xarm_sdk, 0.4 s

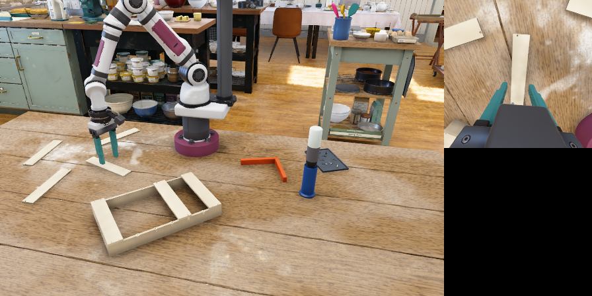R 222 -243 806, 1 1 -100, -94 35 0, 46. Camera 1113 360 1376, -86 -20 -47, -23 97 0
arm.set_servo_cartesian([222.3, -242.5, 805.5, 180.0, 0.9, -110.6])
arm.set_gripper_position(492)

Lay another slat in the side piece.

arm.set_servo_cartesian([214.3, -256.6, 776.7, 180.1, 0.0, -109.0])
